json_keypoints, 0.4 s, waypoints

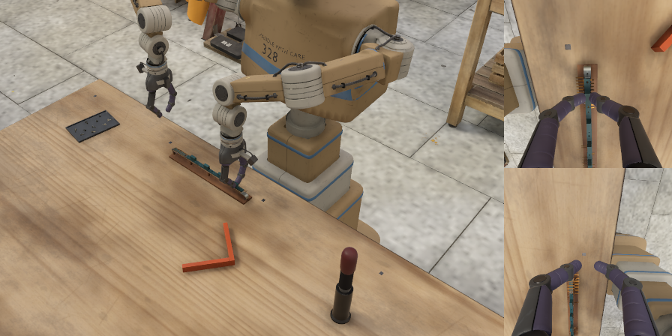R 332 -298 111, -1 -1 -100, -100 -1 1, 18, tips 0 -18 146, 0 17 147. L 373 37 47, -2 2 -100, 100 1 -2, 2, tips 0 9 146, 0 -10 146. Base. Camera 1222 883 1178, -55 -50 -67, -67 74 -1
{"right": {"points": [333.9, -296.9, 230.6, 351.4, -297.6, 110.4, 313.0, -297.9, 110.9], "thumb": [0.0, -17.8, 145.8], "index": [0.0, 17.2, 146.8]}, "left": {"points": [375.1, 34.6, 167.1, 384.5, 37.2, 47.0, 362.0, 36.9, 47.4], "thumb": [0.0, 9.1, 145.8], "index": [0.0, -10.0, 146.2]}, "base": [0.0, 0.0, 0.000]}

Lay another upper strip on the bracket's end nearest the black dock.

{"right": {"points": [333.9, -296.8, 230.6, 351.6, -297.5, 110.3, 312.9, -297.9, 110.9], "thumb": [0.0, -18.4, 145.8], "index": [0.0, 17.6, 147.0]}, "left": {"points": [375.2, 34.6, 167.1, 385.8, 37.3, 47.0, 360.9, 37.0, 47.4], "thumb": [0.0, 11.2, 145.7], "index": [0.0, -12.3, 146.3]}}
